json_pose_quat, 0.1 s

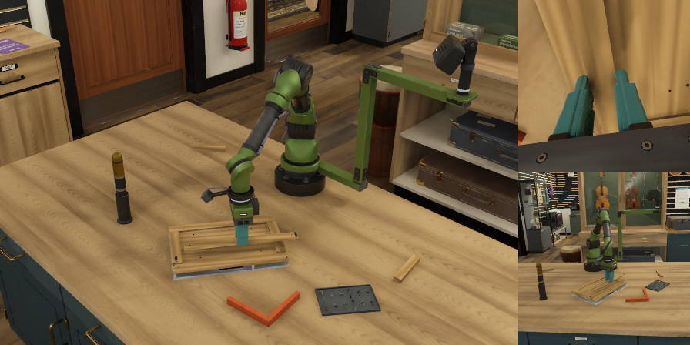R 418 162 76, 0 0 -100, -58 -82 0, 25. Camera 1329 1145 1051, -61 -61 -50, -71 70 0
{"arm": {"position": [0.418, 0.162, 0.076], "rotation": [0.000, -0.953, 0.302, 0.003], "gripper": 0.025}}

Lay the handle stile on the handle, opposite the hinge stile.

{"arm": {"position": [0.420, 0.165, 0.076], "rotation": [-0.001, -0.956, 0.293, -0.002], "gripper": 0.001}}
